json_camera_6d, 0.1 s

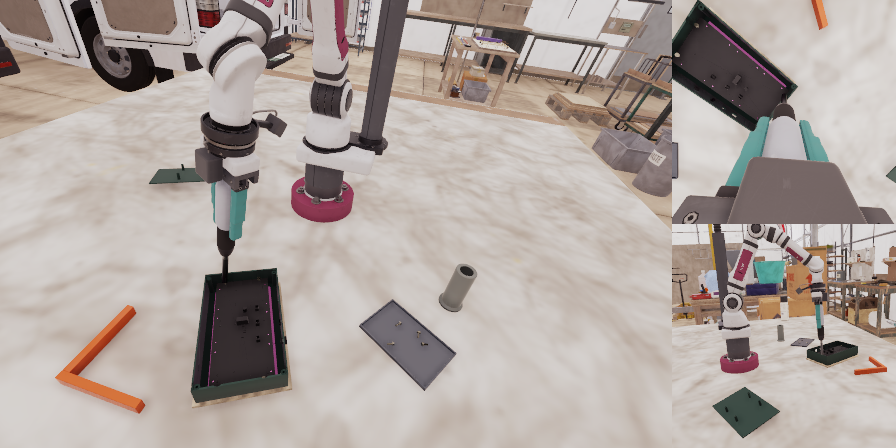R -172 0 492, -24 74 62, -72 -57 40, 34. Camera 1258, 10 -78 -62
{"arm": {"position": [-0.172, 0.000, 0.492], "rotation": [-0.653, 0.350, -0.671, -0.717, -0.571, 0.400], "gripper": 0.034}}

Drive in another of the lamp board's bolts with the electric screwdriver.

{"arm": {"position": [-0.181, 0.000, 0.491], "rotation": [-0.661, 0.364, -0.656, -0.722, -0.545, 0.425], "gripper": 0.000}}
